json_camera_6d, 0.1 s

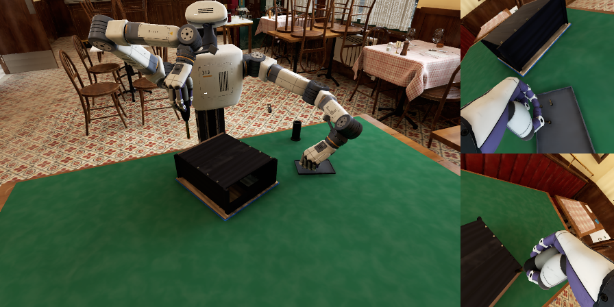R -157 -165 928, 8 83 56, -50 52 -70, 25, tips 16 23 124, 24 62 126, 6 65 125, -11 44 56, -22 41 51. L 318 58 1083, 0 73 68, 96 -19 21, 0, tips 18 -38 105, 19 -51 106, 7 -45 65, -10 -43 57, -22 -42 52. Base. Camera 1441, -4 -83 -55
{"right": {"position": [-0.157, -0.165, 0.928], "rotation": [0.865, 0.221, -0.450, -0.495, 0.518, -0.698], "gripper": 0.025, "thumb": [0.016, 0.023, 0.124], "index": [0.024, 0.062, 0.126], "middle": [0.006, 0.065, 0.125], "ring": [-0.011, 0.044, 0.056], "little": [-0.022, 0.041, 0.051]}, "left": {"position": [0.318, 0.058, 1.083], "rotation": [-0.281, -0.653, 0.704, 0.960, -0.190, 0.206], "gripper": 0.000, "thumb": [0.018, -0.038, 0.105], "index": [0.019, -0.051, 0.106], "middle": [0.007, -0.045, 0.065], "ring": [-0.010, -0.043, 0.057], "little": [-0.022, -0.042, 0.052]}, "base": [0.000, 0.000, 0.000]}

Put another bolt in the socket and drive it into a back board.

{"right": {"position": [-0.155, -0.166, 0.928], "rotation": [0.865, 0.221, -0.450, -0.496, 0.517, -0.698], "gripper": 0.010, "thumb": [0.017, 0.048, 0.117], "index": [0.022, 0.053, 0.123], "middle": [0.006, 0.052, 0.120], "ring": [-0.011, 0.044, 0.055], "little": [-0.021, 0.041, 0.051]}, "left": {"position": [0.319, 0.052, 1.081], "rotation": [-0.440, -0.623, 0.647, 0.898, -0.278, 0.342], "gripper": 0.000, "thumb": [0.018, -0.040, 0.104], "index": [0.019, -0.050, 0.106], "middle": [0.007, -0.045, 0.064], "ring": [-0.010, -0.043, 0.057], "little": [-0.022, -0.042, 0.052]}, "base": [0.000, 0.000, 0.000]}
